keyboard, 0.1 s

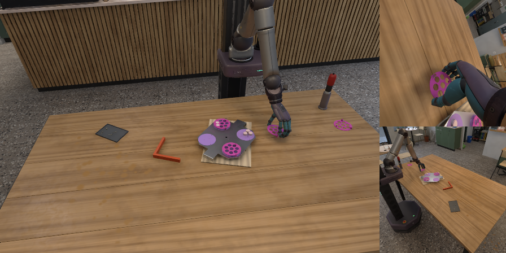R 391 834 999, -22 97 -4, 62 11 -78, 80, tips 15 0 125, 21 94 125, 4 96 125, -12 91 121, -27 89 109. Base. Camera 877, -3 62 78, 100 4 0

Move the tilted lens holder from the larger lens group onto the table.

> d6 f1 w2 q1 l2 x15
